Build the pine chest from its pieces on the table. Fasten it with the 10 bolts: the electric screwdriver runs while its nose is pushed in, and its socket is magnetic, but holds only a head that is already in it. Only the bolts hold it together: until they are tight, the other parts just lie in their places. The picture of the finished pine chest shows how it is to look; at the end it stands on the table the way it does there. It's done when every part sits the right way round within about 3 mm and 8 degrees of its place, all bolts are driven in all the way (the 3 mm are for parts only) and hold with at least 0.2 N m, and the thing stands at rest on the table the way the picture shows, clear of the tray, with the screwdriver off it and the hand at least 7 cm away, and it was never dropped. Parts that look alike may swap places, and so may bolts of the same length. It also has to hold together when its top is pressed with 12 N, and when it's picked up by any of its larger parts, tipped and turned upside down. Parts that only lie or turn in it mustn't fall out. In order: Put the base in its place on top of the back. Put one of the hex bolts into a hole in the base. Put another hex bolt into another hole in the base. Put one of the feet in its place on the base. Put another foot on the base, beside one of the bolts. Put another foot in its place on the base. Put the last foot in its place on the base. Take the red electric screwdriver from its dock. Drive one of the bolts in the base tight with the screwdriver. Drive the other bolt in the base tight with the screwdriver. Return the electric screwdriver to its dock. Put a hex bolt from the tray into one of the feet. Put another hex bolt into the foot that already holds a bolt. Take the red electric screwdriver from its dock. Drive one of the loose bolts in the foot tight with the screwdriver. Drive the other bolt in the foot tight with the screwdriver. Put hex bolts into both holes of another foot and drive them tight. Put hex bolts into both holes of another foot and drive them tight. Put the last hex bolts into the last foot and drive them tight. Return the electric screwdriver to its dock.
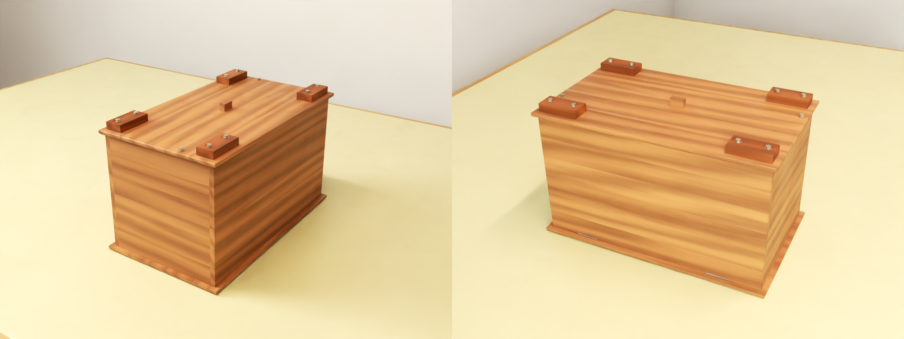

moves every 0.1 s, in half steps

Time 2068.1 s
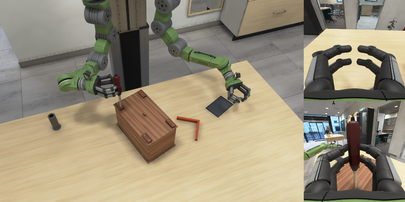C549 R462717458599492485485501401019t518482645i518517645m482517645r482482645e424746537 L627766483535525410407501464012t518514631i518486630m482486631r482514630e542753582

hold
hold
hold
hold
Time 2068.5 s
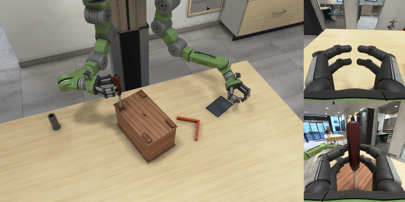C549 R462717458599492485485501401019t518482645i518517645m482517645r482482645e424746537 L627766483535525410407501464012t518514631i518486630m482486631r482514630e542753582

hold
hold
hold
hold
